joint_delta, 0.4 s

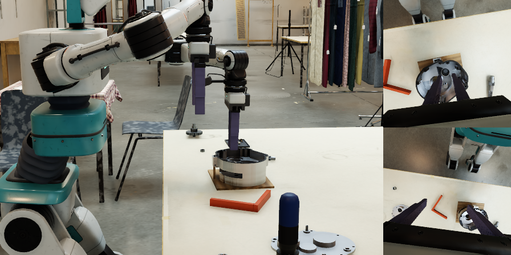R joints 110 40 -86 108 -70 101 -110, 402 -158 268, 0 0 -100, 0 100 0, 128. L joints 90 15 -92 74 -88 89 -121, 521 58 105, -2 0 -100, 0 100 0, 32. Torso joints 310. Base. Camera 318 -1601 519, 4 98 -21, 100 -5 -1

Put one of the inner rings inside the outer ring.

L510606505594503509489503
